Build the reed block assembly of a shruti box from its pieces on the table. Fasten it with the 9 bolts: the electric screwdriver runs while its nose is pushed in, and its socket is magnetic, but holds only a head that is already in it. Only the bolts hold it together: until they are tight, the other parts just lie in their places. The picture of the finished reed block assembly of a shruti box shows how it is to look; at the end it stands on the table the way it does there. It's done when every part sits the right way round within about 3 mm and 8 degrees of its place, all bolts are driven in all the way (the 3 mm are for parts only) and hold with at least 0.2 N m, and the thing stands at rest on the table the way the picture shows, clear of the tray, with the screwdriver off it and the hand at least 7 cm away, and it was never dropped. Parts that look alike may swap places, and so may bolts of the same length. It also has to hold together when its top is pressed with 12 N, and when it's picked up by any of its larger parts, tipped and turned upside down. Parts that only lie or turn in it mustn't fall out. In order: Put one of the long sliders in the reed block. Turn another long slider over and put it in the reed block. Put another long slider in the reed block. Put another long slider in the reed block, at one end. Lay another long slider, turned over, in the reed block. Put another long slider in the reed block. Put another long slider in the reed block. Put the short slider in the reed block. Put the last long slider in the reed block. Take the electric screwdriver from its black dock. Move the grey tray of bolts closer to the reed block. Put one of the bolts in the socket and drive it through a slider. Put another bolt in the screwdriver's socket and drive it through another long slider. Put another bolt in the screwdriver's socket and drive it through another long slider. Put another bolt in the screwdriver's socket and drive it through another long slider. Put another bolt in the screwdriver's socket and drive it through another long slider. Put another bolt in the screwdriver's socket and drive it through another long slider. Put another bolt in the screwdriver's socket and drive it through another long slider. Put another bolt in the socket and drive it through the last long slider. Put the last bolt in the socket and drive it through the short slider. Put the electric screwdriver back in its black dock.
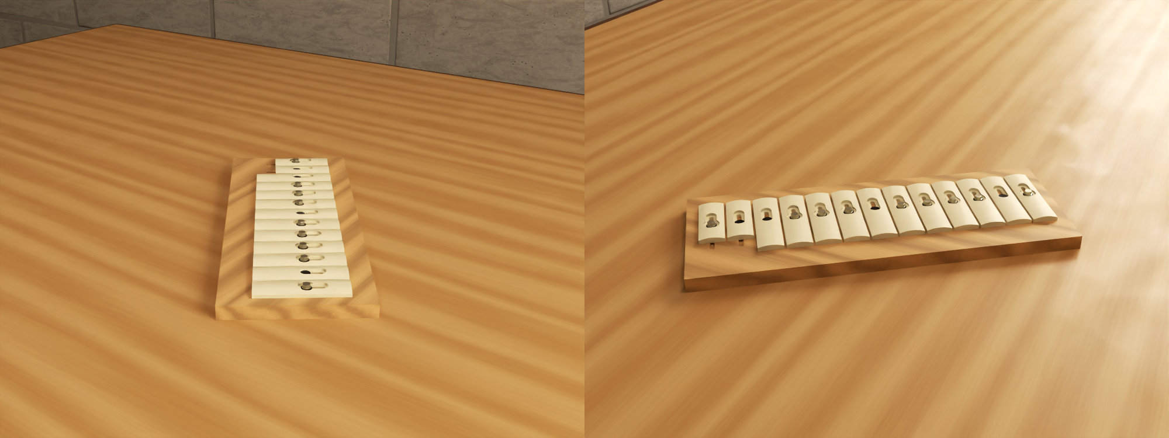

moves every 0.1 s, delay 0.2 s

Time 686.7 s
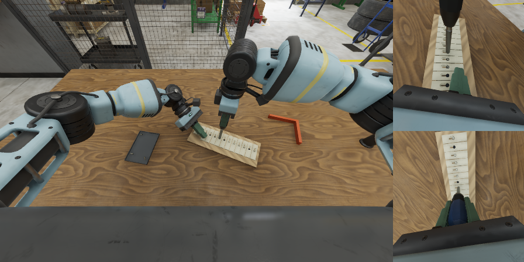C555 R524592323500600500472500404029e594543292 L508619323563563455441500419000e424556296 E500555

hold
hold
R500505500
hold
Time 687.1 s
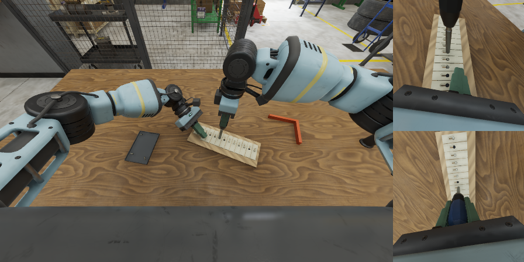C555 R524592323500600500472500404029e594543292 L508619323563563455441500419000e424556296 E500555

hold
hold
hold
R500505501
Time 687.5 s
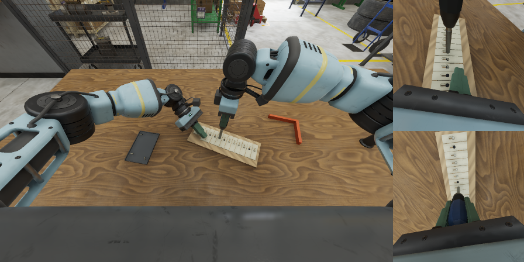C555 R524592323500600500472500404029e594543292 L508619323563563455441500419000e424556296 E500555

hold
R500505500
hold
hold
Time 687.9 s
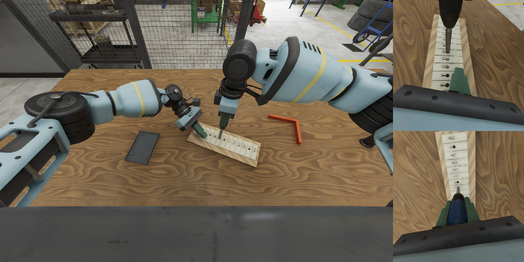C555 R524592323500600500472500404029e594543292 L508619323563563455441500419000e424556296 E500555

hold
hold
R500505501
hold
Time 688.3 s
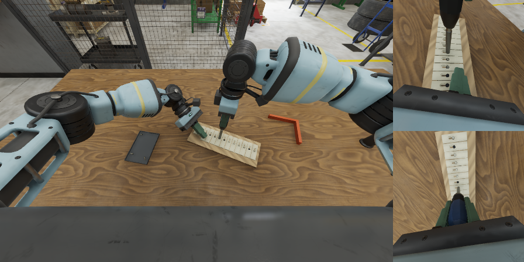C555 R524593323500600500472501404029e594543292 L508619323563563455441500419000e424556296 E500555

hold
R500505500
hold
hold
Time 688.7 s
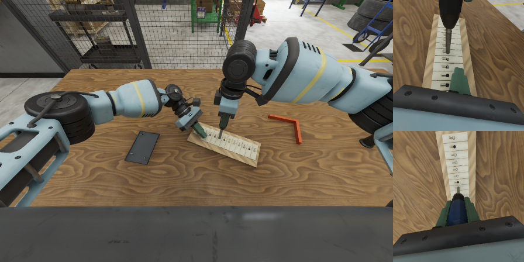C555 R524593323500600500472500404029e594543292 L508619323563563455441500419000e424556296 E500555

hold
hold
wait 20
R500498500
R500487500 L500503500
